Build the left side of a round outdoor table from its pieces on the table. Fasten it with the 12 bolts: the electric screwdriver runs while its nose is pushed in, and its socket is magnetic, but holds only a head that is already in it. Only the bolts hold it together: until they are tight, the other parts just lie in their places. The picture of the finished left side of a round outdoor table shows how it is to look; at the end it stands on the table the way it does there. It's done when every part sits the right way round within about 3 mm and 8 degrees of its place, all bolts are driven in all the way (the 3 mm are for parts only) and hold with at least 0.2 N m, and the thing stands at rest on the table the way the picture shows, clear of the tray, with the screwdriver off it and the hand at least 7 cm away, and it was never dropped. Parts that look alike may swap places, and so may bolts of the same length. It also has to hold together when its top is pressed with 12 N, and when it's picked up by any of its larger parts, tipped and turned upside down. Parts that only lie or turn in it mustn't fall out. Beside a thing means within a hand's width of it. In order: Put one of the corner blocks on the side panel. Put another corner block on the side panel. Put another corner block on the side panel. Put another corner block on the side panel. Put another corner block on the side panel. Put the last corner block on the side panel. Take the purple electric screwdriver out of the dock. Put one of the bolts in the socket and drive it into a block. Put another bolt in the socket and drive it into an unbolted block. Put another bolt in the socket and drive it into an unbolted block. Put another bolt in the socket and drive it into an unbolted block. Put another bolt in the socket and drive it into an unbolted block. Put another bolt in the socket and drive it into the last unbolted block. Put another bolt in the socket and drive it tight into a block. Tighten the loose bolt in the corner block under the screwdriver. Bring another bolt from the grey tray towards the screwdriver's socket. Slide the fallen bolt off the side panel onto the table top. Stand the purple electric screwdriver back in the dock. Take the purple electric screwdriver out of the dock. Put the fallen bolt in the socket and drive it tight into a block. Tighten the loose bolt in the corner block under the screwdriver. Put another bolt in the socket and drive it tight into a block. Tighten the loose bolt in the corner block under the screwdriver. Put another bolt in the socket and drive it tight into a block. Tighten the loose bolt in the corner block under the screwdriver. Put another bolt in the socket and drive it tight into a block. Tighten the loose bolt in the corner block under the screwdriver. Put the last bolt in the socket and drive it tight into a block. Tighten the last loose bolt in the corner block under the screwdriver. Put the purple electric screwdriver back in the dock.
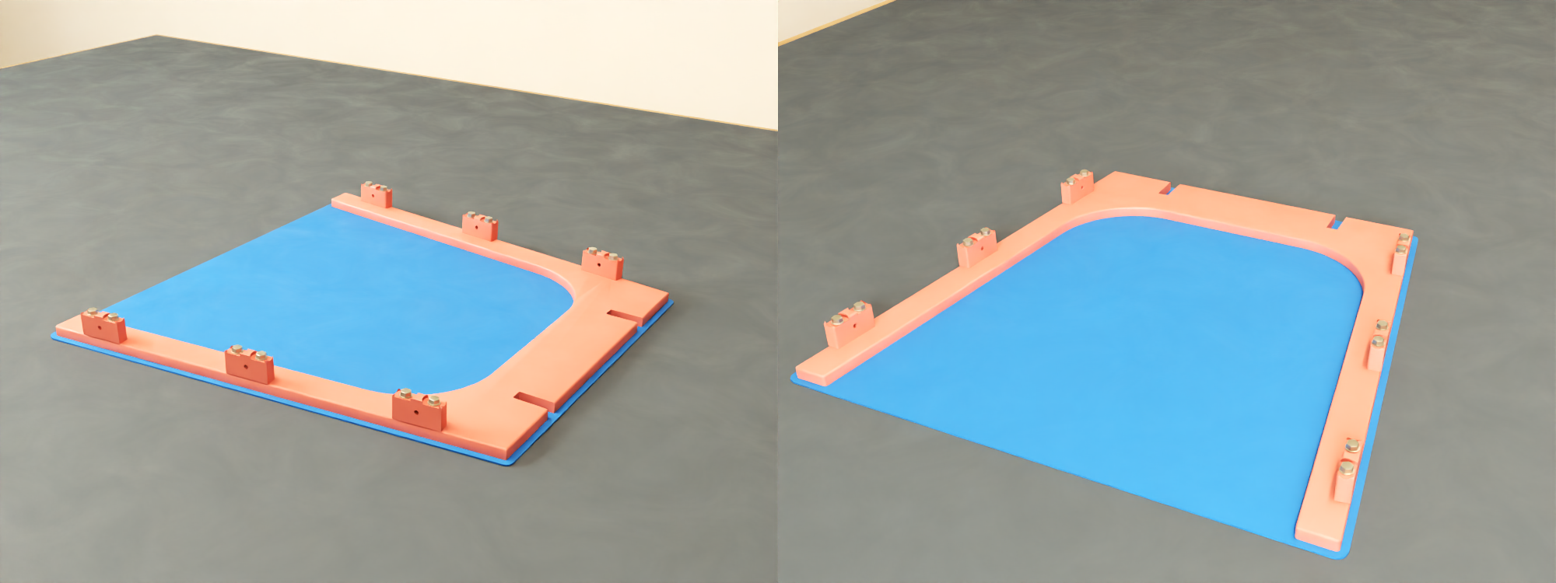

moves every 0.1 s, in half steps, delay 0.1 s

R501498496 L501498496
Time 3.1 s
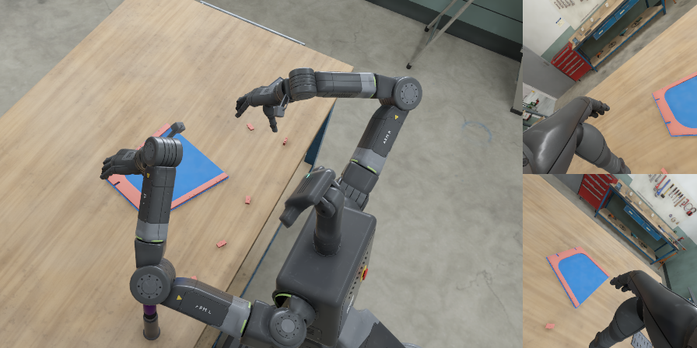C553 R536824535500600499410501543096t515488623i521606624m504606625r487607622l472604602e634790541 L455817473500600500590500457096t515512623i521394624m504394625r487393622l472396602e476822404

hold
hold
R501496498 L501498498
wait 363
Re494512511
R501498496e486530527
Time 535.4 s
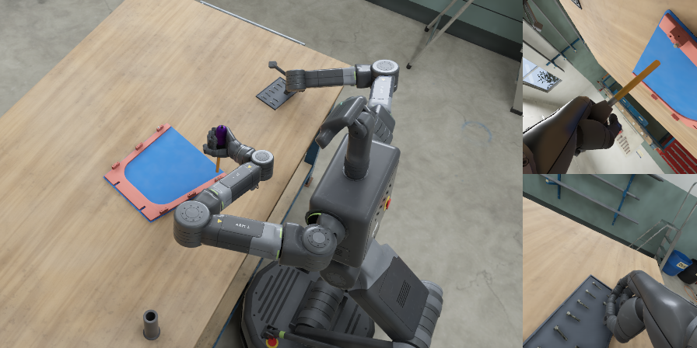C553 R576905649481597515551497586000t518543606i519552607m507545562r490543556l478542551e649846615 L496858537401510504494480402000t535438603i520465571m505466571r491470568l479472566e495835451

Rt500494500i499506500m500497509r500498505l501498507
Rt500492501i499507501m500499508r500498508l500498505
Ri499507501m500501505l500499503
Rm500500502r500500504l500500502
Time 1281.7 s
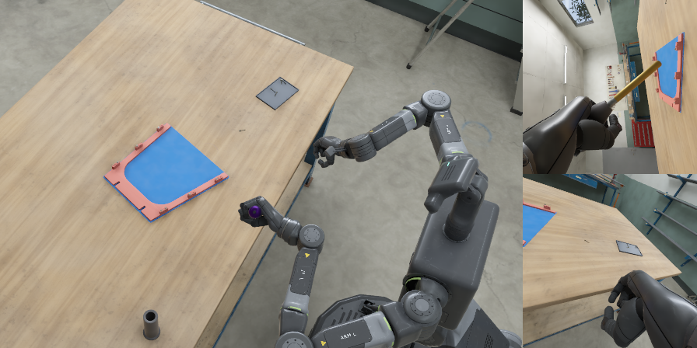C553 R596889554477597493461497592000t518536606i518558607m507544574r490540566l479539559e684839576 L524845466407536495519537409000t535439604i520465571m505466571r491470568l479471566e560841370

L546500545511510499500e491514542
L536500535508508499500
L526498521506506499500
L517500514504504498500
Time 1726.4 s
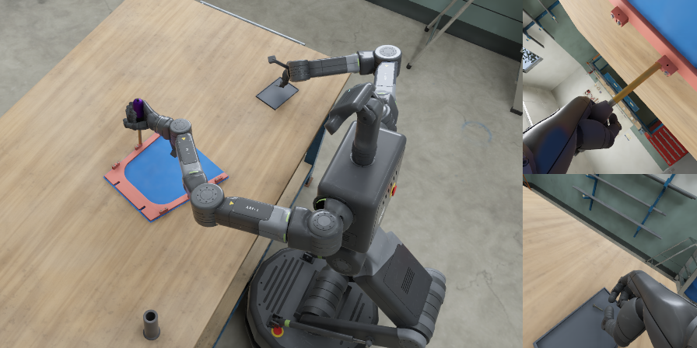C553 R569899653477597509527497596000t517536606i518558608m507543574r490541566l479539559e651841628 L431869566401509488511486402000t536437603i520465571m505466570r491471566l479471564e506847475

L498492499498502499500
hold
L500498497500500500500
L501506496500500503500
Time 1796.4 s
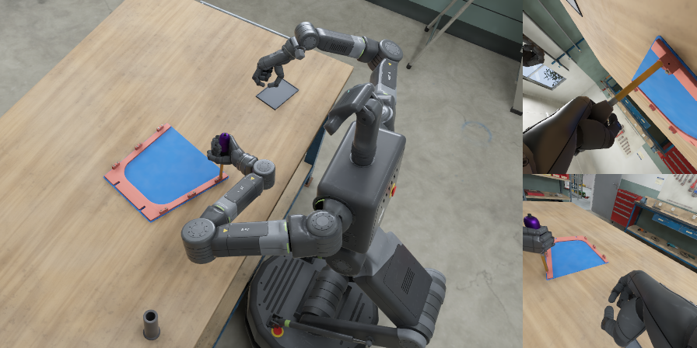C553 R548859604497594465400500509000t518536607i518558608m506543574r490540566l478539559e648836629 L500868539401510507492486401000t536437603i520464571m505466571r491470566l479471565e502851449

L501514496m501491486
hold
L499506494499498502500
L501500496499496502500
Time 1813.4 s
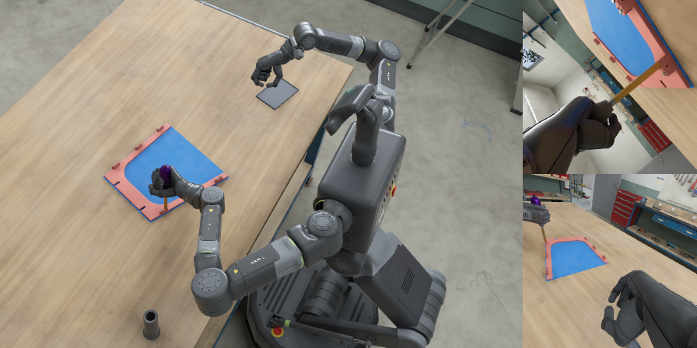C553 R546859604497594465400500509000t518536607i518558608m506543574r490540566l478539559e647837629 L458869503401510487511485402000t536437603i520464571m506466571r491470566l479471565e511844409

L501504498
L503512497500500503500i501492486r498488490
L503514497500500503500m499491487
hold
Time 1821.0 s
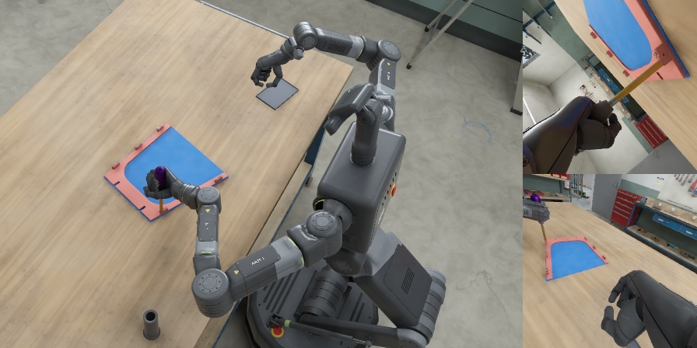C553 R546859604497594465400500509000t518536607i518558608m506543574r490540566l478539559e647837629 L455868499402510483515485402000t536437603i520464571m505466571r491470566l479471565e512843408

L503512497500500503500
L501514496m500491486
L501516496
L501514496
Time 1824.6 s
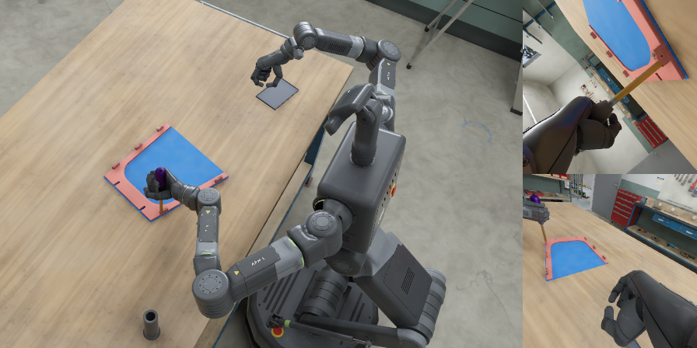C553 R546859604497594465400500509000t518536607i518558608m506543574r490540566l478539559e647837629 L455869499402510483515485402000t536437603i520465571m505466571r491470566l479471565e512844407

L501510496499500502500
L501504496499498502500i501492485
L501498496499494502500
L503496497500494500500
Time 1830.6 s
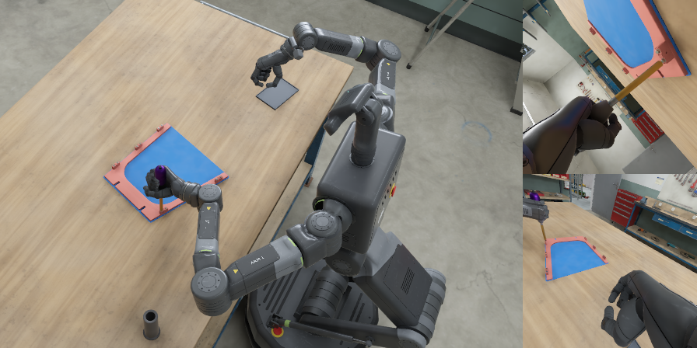C553 R546859604497594465400500509000t518536607i518558608m506543574r490540566l478539559e647837629 L455866499403510479519485403000t536437603i520465571m506466571r491470566l479471565e511844409

Lm500491486
hold
hold
hold
hold
hold
Lm499491486
hold
hold
hold
Lr499488490
hold
hold
hold
hold
Lm500492486
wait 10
Lm501492486r498488490
hold
hold
hold
hold
hold
Lm500492486
hold
hold
hold
hold
hold
Lm499492486
Lr499488490
hold
hold
hold
hold
hold
hold
Lm500492486
hold
hold
Li501492484
hold
hold
hold
Lr498488490
hold
hold
hold
hold
Lm501492486
hold
hold
hold
hold
Li502492485
Lm500492486r499488490
hold
hold
hold
hold
hold
Lm499492486
hold
Li501492485
hold
hold
hold
hold
Lr498488490
hold
hold
Lm500491486
hold
hold
hold
hold
hold
hold
hold
hold
Lr499488490
Lm501492486
hold
hold
hold
hold
hold
Lm500492486
hold
hold
hold
hold
Lm499492486
hold
Rt500499500i500501500 Lr498488490
Rt500493501i499506500 L501490498
R502498501t499488501i498512500 L501476498
R502498504t499485501i498516500 L496460489501498498500
Rt497487500i498514500 L486450473501494498500
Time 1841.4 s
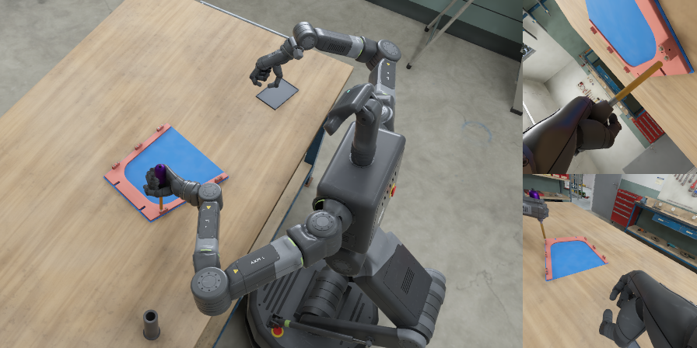C553 R546859604497594465400500509012t517528607i517566608m506543575r490540566l478539559e647837629 L455864499403510479519485403000t536437603i520464571m505466571r491470566l479471565e511843409

R502498501t499491500 L470450448501490498500
L457454423501488498500e527470455
Rt500498499 L448458406500484500500m500491486
L443458402500482500500
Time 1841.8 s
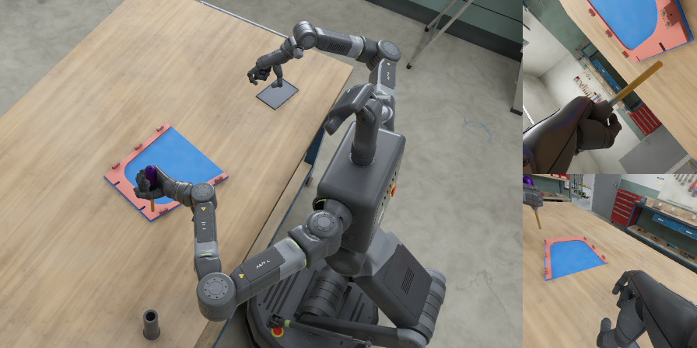C553 R546859605497594465400500509028t516517607i516577608m506543575r490540566l478539559e647837629 L448855487404510472526485405000t536437603i520464571m505466571r491470566l479471565e514838403

L445460403501482498500
L446460402501484498500
L450464403500484500500
L450462403500482500500
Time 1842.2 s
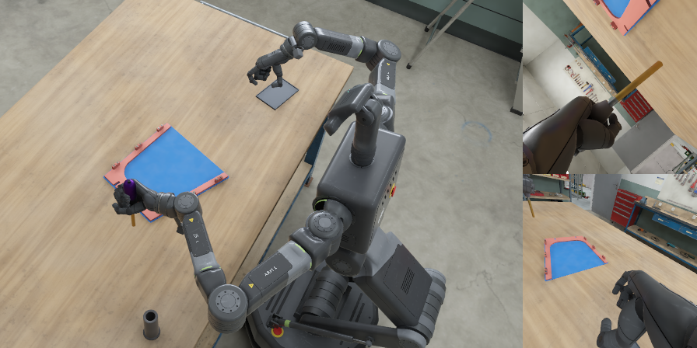C553 R546859605497594465400500509028t516517607i516577608m506543575r490540566l478539559e647837629 L437848468408511461537485408000t536437603i520464571m505466571r491470566l479471565e521835394

L451464406500482500500r499488490e523484478
Re500498500 L448464406501484498500
R503498500 L448464406501484498500m501492486
L445466406501484498500e508492491
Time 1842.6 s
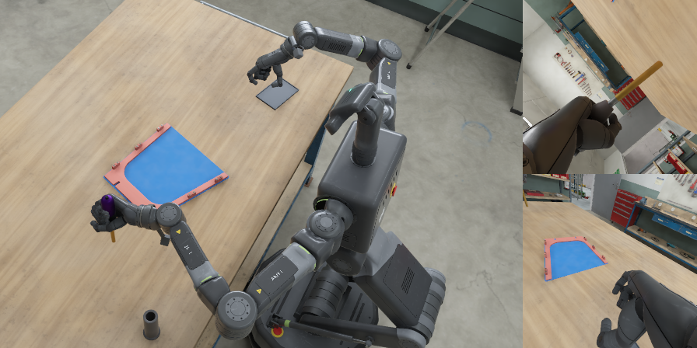C553 R546859604497594465400500509029t516517607i516577608m506543575r490540566l478539559e647836629 L427841448414510451547485413000t536437603i520464571m505466571r491470566l479471565e526832389

L446458405502482501500
L449458401500482500500
L454468408500484500500
L459484420500486500500
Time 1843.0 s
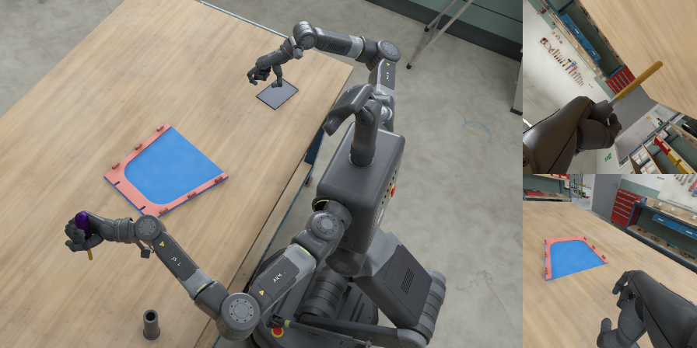C553 R546859604497594465400500509029t516517607i516577608m506543575r490540566l478539559e647837629 L416834428420510441558485420000t536437603i520464571m506466571r491470566l479471565e527831388

L469508443500490500500m500491486
L483524473
L497528495
L502520501
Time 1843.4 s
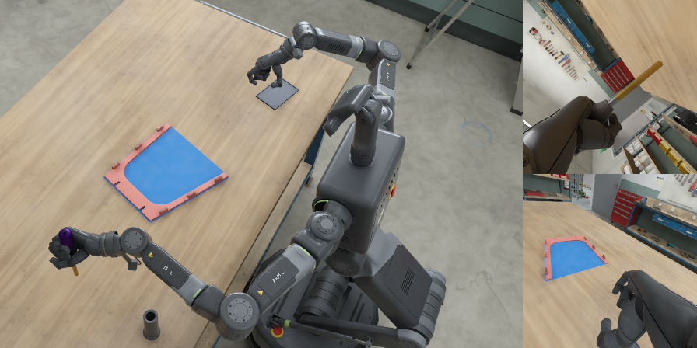C553 R546859604497594465400500509029t516517607i516577608m506543575r490540566l478539559e647837629 L410836419424510436562485423000t536437603i520464571m506466571r491470566l479471565e526832388

L504510501
L503504500
L503500500501500498500m499492486
L502500501
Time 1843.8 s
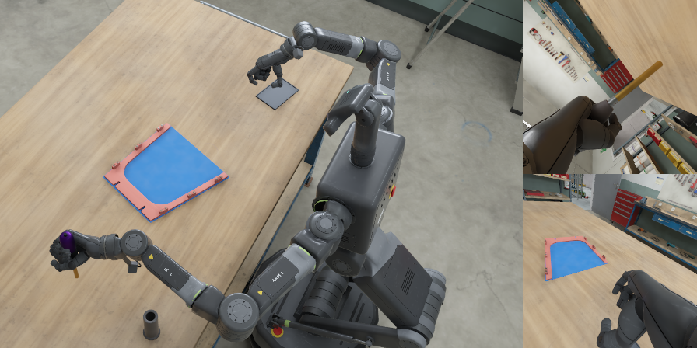C553 R546859604497594465400500509029t516517607i516577608m506543575r490540566l478539559e647837629 L410840419424510436562485423000t536437603i520464571m506466571r491470566l479471565e527832388

hold
hold
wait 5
Lm500491486 B496500500
Lr498488490 B486500500
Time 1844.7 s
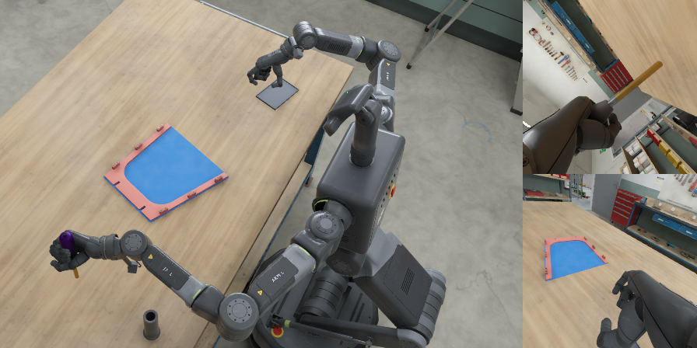C553 R546859604497594465400500509029t516517607i516577608m506543575r490540566l478539559e647837629 L410840419424510436562485423000t536437603i520464571m505466571r491470566l479471565e526833388

B473499500
L512488494 B460499500
B449499500
B442499500
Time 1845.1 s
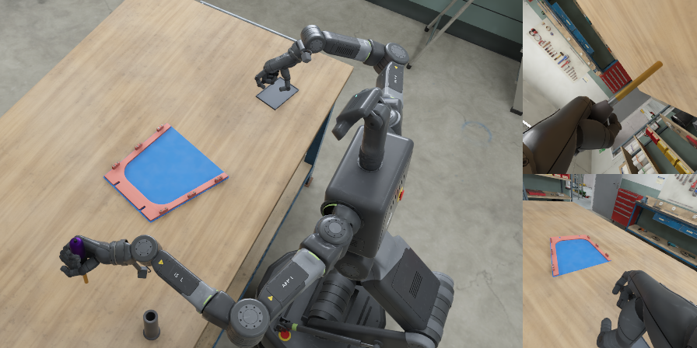C553 R555859600497594465400501509029t516517607i516577608m506543575r490540566l478539559e657837625 L419840414424510436562485423000t536437603i520465571m505466571r491470566l479471565e537832383

B440499500
B441499500
B443499500
B450499500
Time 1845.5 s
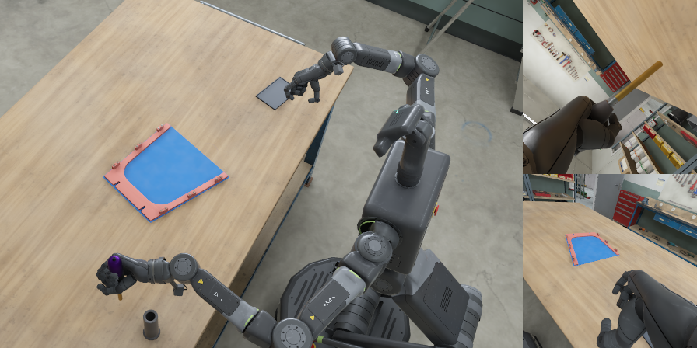C553 R580859589497594465400500509029t516517607i516577608m506543575r490540566l478539559e680837614 L443840403424510436562485423000t536437603i520465571m505466571r491470566l479471565e560832373

B460499500
Lm501491486 B472499500
B486499500
hold
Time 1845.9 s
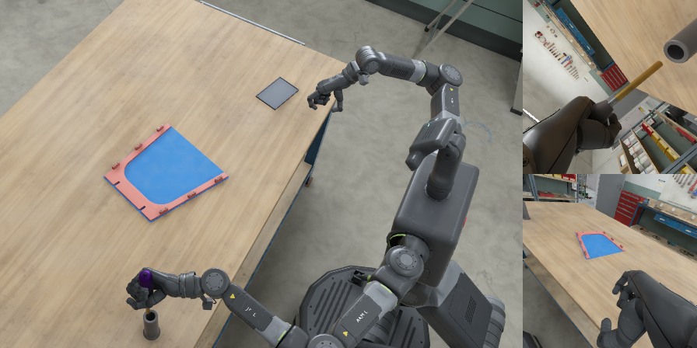C553 R597858581496594465400500509029t516517607i516577608m506543575r490540566l478539559e696837606 L461839395423510436562485423000t536437603i520465571m505466571r491470566l479471565e576832365

hold
hold
hold
Lm500491486
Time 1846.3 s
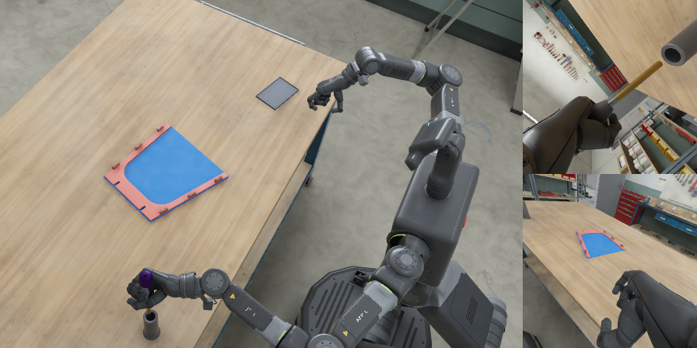C553 R596859581497594465400501509029t516517607i516577608m506543575r490540566l478539559e697837606 L460841396424510436562484423000t536437603i520464571m506466571r491470566l479471565e577833365

hold
hold
hold
hold
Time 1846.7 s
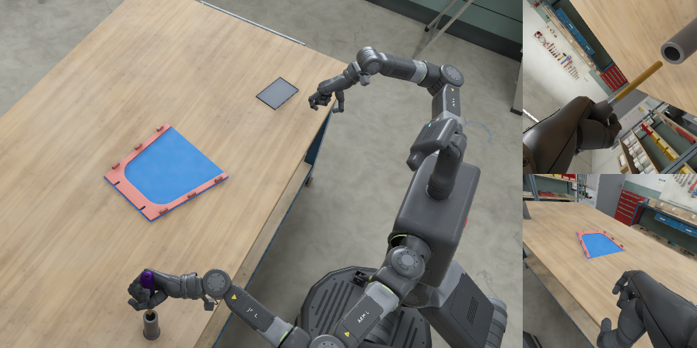C553 R597859581497594465400500509029t516517607i516577608m506543575r490540566l478539559e697837606 L460840395424510436562485423000t536437603i520464571m506466571r491470566l479471565e577832365

hold
Lm499491486
hold
hold
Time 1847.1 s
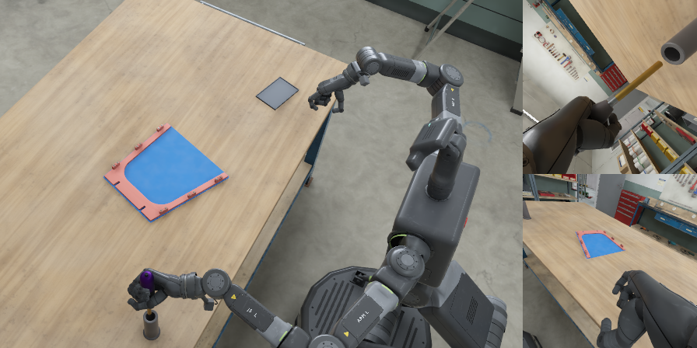C553 R597859581497594465400500509029t516517607i516577608m506543575r490540566l478539559e697837606 L460840395424510436562485423000t536437603i520464571m505466571r491470566l479471565e577832365

Lr499488491
hold
hold
hold
hold
Lr499488490
Lm500492486
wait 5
Lr498488490
hold
L503500500m501491486
L504510498
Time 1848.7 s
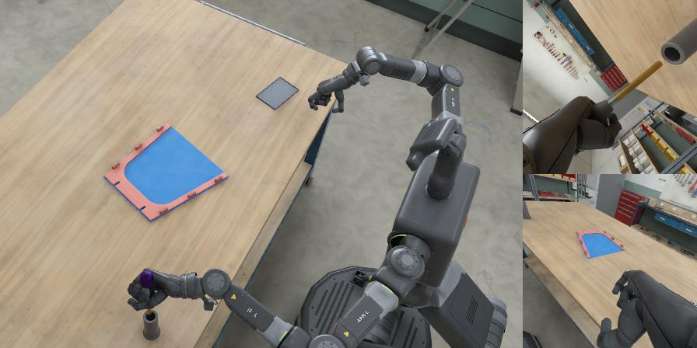C553 R597859581497594465400500509029t516517607i516577608m506543575r490540566l478539559e697837606 L460840395424510436562485423000t536437603i520465571m505466571r491470566l479471565e577832365

L507522498
L507536498
L506544499
L503548500
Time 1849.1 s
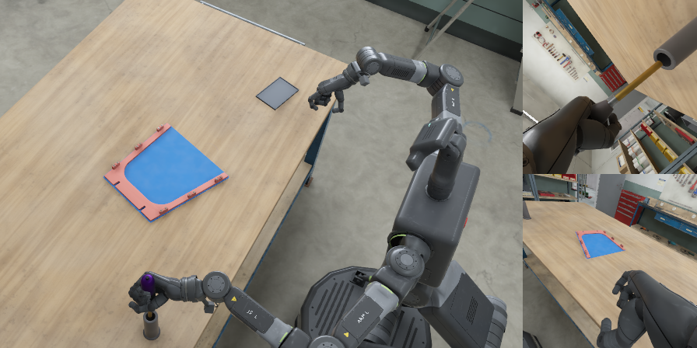C553 R597859581497594465400500509029t516517607i516577608m506543575r490540566l478539559e697837606 L461844395424510436562485423000t536437603i520465571m506466571r491470566l479471565e578833364

L502546501
L503546503m500492486
L503544503
L503538500
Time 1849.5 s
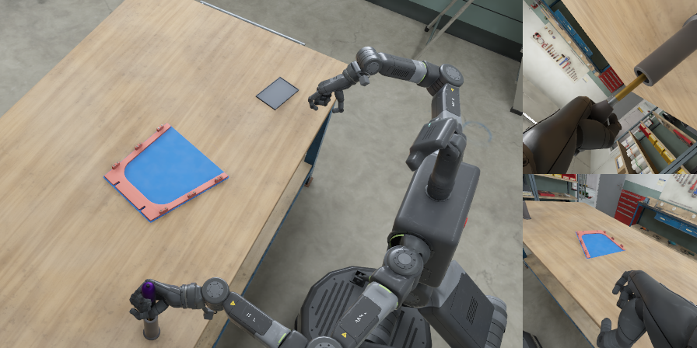C553 R597859581497594465400500509029t516517607i516577608m506543575r490540566l478539559e697837606 L461854395424510436562485423000t536437603i520465571m506466571r491470566l479471565e577836365

L503528500
L503516500
L503508500
L503502500m499491486r499488489
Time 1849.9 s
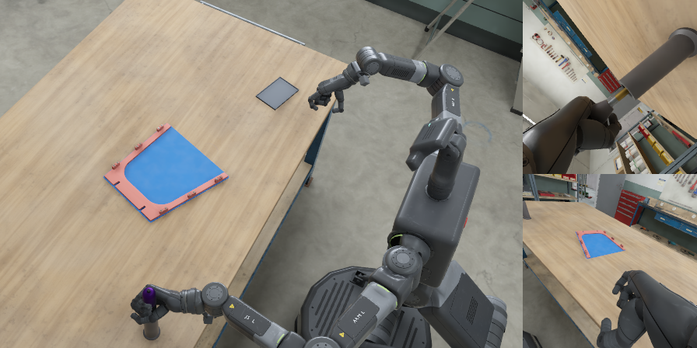C553 R597859581497594465400500509029t516517607i516577608m506543575r490540566l478539559e697837606 L461862395423510436562485423000t536437603i520465571m506466571r491470566l479471565e577838365

hold
hold
L503498500
hold
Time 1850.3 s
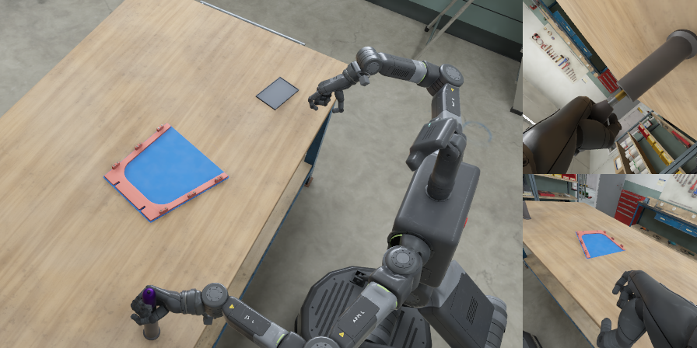C553 R597859581497594465400500509029t516517607i516577608m506543575r490540566l478539559e697837606 L461863395424510436562485423000t536437603i520465571m505466571r491470566l479471565e577838365

hold
hold
hold
Lm500491486
Lr498488490
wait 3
Li501491486
hold
hold
L504500501m501491486
L506506502
L506508502
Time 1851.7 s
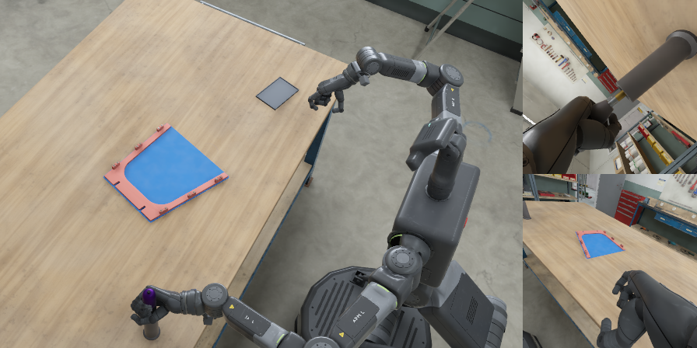C553 R597859581497594465400500509029t516517607i516577608m506543575r490540566l478539559e697837606 L461863395424510436562485423000t535437603i520464571m505466571r491470566l479471565e577838365

L504508501r499488490
L503508500
L504510498
L504508498m500491486
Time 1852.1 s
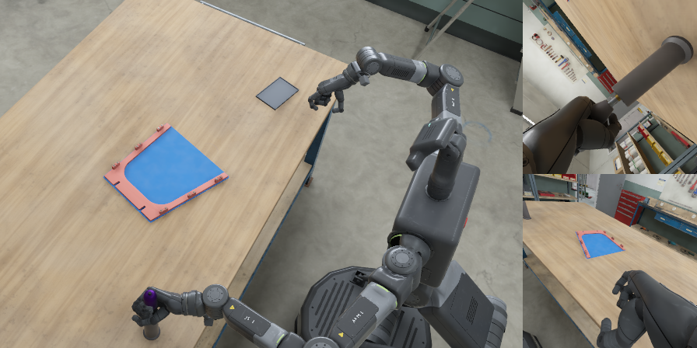C553 R597859581497594465400500509029t516517607i516577608m506543575r490540566l478539559e697837606 L461866395424510436562485423000t535437603i520464571m506466571r491470566l479471565e577838365

L503508500
L502506501
L503506503
L503506503
